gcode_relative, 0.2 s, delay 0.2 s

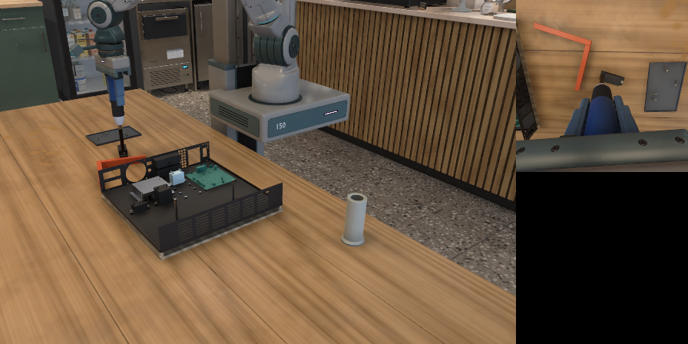R -71 -448 932, 0 -1 -100, -100 -10 0, 32. Base. Camera 1146 -868 1304, -72 54 -43, 59 81 0

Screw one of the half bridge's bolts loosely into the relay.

G91 G1 X0.0 Y0.0 Z0.0 A0.0 B0.0 C0.0 S0.4
